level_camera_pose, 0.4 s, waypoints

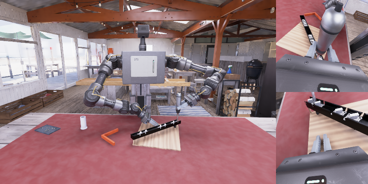R 137 506 1032, 81 58 -12, -14 0 -99, 11. L 282 357 1011, -87 48 -2, -2 0 100, 35. Base. Camera 527, 0 24 97, 100 0 0
R534627508581558488486500401011 L571589503413548498498500600035 B500500500

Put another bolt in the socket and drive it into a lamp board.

R534628508580559488486500401011 L570586503413548498498500600000
